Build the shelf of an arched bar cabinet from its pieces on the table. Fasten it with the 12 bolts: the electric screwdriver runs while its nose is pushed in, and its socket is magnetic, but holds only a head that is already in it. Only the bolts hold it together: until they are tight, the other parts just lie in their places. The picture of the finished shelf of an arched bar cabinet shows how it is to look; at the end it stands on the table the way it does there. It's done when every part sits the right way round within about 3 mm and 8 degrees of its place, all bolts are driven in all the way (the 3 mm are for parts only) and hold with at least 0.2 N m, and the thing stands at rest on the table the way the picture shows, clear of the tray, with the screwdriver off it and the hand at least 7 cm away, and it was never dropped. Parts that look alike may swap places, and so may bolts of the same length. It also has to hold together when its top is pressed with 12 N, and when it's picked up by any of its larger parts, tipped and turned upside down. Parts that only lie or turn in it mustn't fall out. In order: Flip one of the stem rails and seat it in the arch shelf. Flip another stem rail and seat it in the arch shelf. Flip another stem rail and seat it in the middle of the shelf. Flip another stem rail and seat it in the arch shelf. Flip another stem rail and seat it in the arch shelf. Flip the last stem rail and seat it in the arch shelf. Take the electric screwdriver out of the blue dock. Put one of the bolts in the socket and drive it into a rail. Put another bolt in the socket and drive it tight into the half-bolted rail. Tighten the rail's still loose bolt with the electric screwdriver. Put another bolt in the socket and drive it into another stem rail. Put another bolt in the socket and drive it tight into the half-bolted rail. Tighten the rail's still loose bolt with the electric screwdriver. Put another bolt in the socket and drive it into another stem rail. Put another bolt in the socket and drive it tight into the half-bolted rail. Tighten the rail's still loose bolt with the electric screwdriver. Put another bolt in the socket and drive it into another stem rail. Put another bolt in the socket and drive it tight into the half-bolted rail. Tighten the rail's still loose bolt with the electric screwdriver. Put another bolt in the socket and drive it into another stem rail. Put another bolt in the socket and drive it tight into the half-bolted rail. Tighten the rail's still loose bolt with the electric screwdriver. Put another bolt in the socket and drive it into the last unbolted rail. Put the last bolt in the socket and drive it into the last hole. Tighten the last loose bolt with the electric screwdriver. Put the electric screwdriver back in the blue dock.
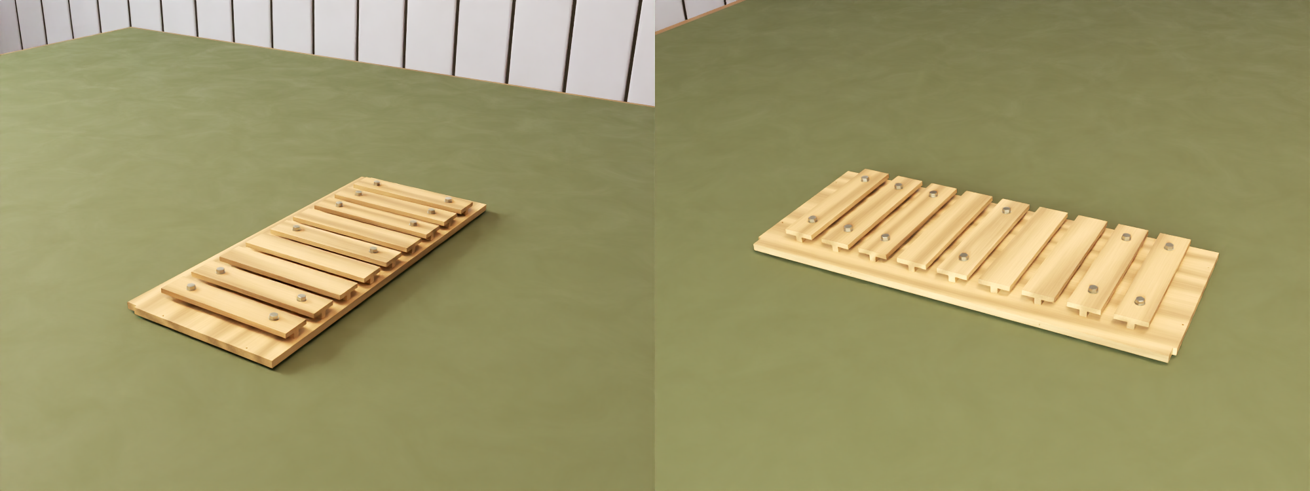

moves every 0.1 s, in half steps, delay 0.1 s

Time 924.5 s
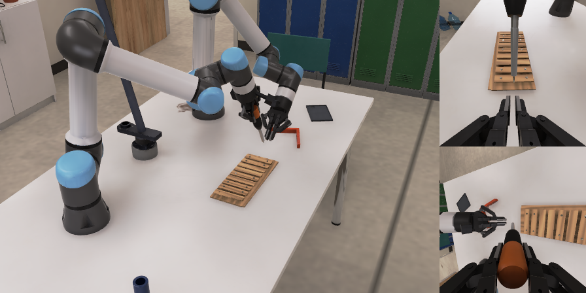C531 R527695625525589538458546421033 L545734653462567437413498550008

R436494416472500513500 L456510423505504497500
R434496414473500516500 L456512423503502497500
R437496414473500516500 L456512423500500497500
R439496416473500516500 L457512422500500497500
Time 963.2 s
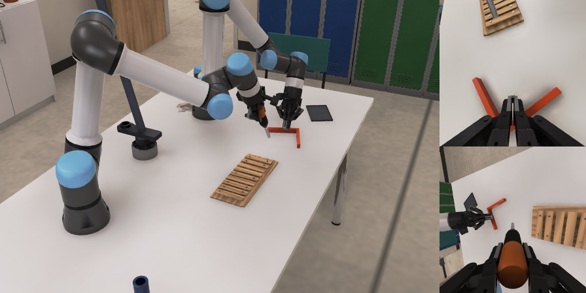C531 R535699636529584545461554425033 L565742686479581446425522562002

L447498409485482535500
L449498416486484533500
L452496425490488529500
L463490443494492522500
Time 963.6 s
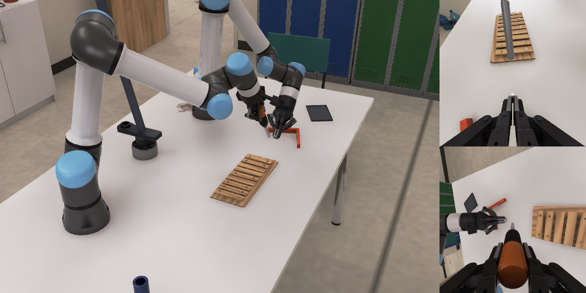C531 R535699636529584545461553425033 L553741668468570436414507551002

L474486458495494514500
L486486477496496507500
L494490489
L500494497499500501500
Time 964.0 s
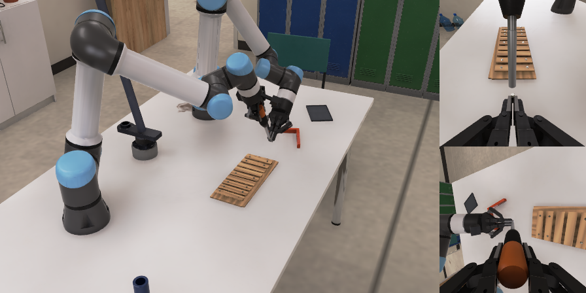C531 R535699636529584545461554425033 L548739660464565433412500547002

L500498500
hold
hold
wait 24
L500496497504500498500
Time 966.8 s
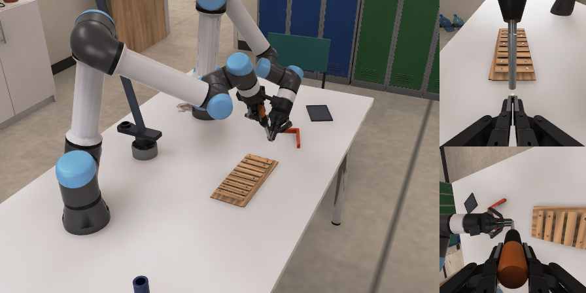C531 R535699636529584545461554425033 L548738660464565433412500547002

L498492496508500497500
L498488496514500494500
L497488495514500494500
L498490493508500494500
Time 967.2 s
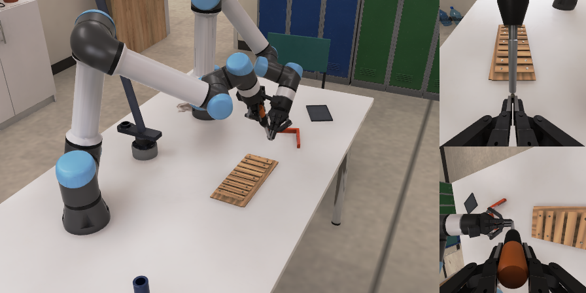C531 R535699636529584545461554425033 L548736659466571438412499547002

L500492494503500497500
L498492496
R500500500 L497492497500500500500
L498494496
